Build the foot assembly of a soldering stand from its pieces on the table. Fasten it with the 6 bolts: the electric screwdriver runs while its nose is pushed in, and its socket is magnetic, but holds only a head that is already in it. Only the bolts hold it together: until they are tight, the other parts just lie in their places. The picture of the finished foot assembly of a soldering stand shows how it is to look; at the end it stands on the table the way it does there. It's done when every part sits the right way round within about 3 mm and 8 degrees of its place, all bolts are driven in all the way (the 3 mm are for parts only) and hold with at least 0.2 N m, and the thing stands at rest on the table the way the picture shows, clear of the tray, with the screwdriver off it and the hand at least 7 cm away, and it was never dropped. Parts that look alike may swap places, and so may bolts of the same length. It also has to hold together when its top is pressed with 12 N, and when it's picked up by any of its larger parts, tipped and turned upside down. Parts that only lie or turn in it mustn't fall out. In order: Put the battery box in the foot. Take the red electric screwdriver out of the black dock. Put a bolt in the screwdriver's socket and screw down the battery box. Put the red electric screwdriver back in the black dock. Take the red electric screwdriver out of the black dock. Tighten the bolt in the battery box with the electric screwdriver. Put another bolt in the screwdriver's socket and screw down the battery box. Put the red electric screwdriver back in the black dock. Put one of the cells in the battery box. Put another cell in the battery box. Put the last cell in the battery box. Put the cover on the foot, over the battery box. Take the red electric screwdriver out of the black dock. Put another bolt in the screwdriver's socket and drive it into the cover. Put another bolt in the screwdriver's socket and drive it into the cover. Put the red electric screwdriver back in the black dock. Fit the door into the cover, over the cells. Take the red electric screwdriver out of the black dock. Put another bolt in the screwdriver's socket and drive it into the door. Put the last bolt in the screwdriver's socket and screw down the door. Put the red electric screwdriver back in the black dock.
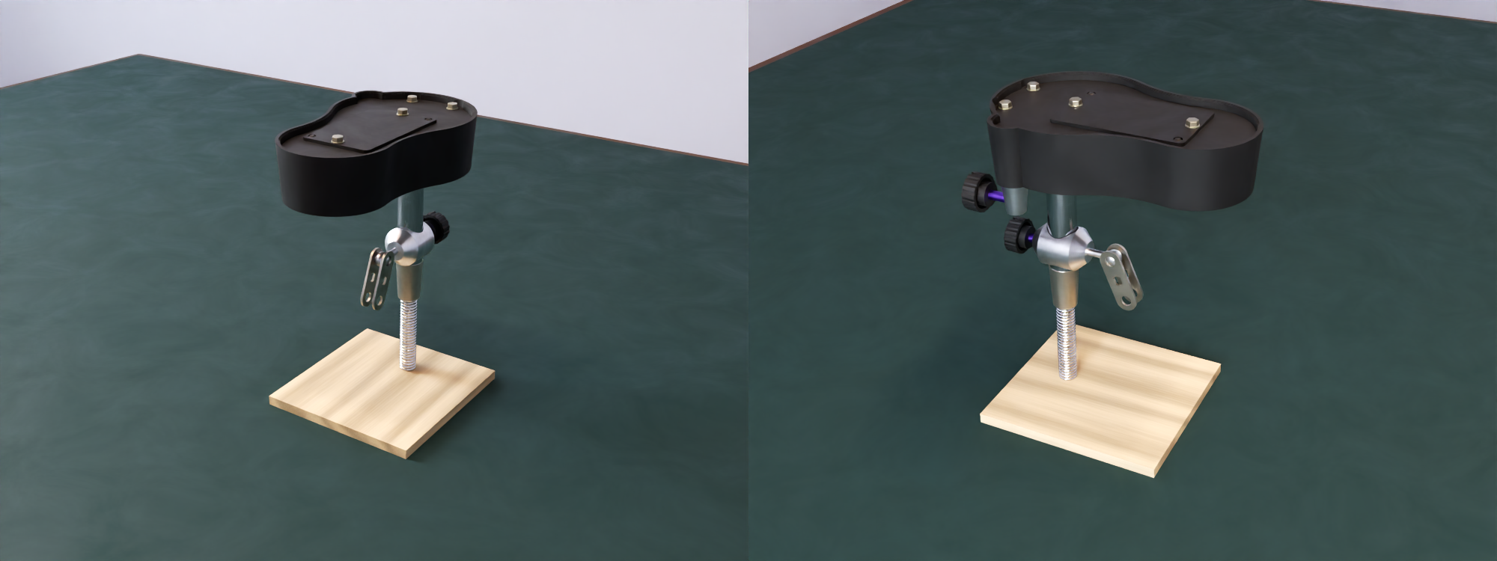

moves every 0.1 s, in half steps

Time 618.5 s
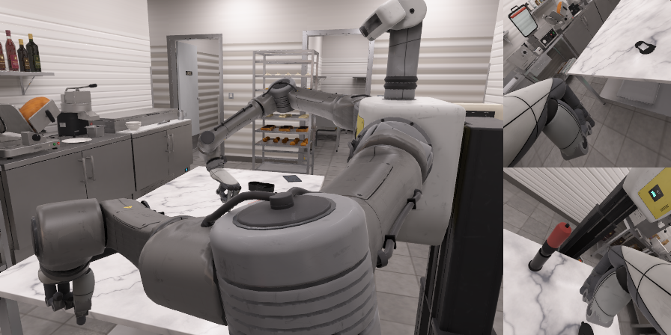C514 R481620546492599488579499439000t523548587i519552634m507547580r489544571e534521579 L431605379499600502562502422000t522453587i519449634m507453580r489457571e514539305

hold
hold
hold
hold
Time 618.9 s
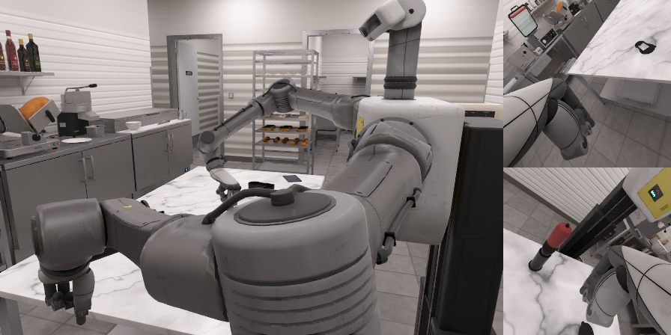C514 R481620545492599488579499439000t523548587i519552634m507547580r489544571e533521579 L431606379499600502562502422000t522453587i519449634m507453580r489457571e514539305

hold
hold
hold
hold
hold
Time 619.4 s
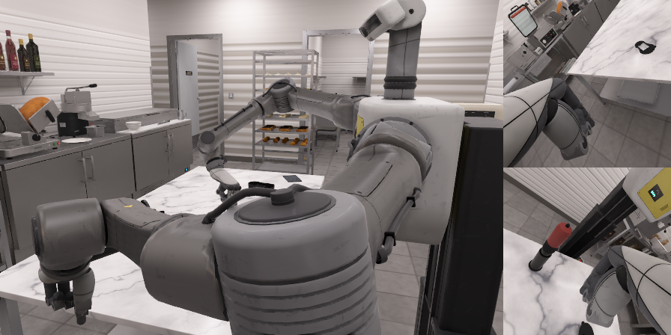C514 R481620546492599488579499439000t523548587i519552634m507547580r489544571e533521579 L431606379499600502562502422000t522453587i519449634m507453580r489457571e514539305

R502506501 L502506501
R502522501e495528498 L504522502e495530502
R502540501 L504538502e497548503
R504552502e499558497 L502550501e497560503
